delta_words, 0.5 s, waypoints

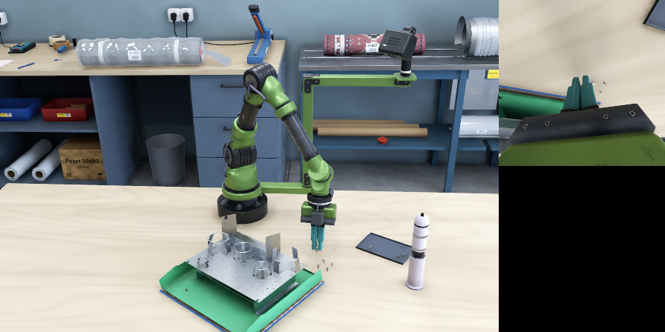R 163 865 1292, -4 99 -16, 97 0 -26, 6. Camera 907, -2 42 91, 100 4 0

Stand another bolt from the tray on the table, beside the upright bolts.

R left 4 down 26 near 1 tipnear 2 tipleft 1 close 6
